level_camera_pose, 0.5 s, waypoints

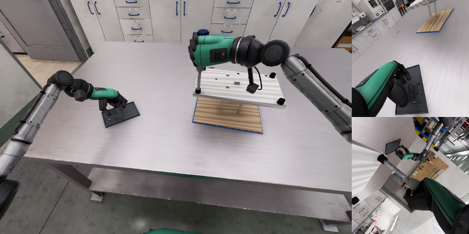R 53 206 462, -30 9 95, -93 17 -31, 0, tips 35 64 103, 20 39 67, 6 37 67, -9 33 62, -22 32 59. L -249 458 430, 14 98 -11, -73 2 -68, 4, tips 18 -33 106, 18 -61 108, 7 -43 74, -9 -40 66, -21 -39 59. Base. Head 7 39. Camera 490, -1 75 66, 100 2 0
R513551366470509595407517469000t500500500i500500500m500500500r500500500l500500500 L438614357514598489427502432004t500500500i500500500m500500500r500500500l500500500 B500500500 E500500

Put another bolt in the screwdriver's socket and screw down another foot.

R513553365470509595406517469000t499501500i500507489m499508493r499509495l499509488 L437614358514598489427502432004t500499500
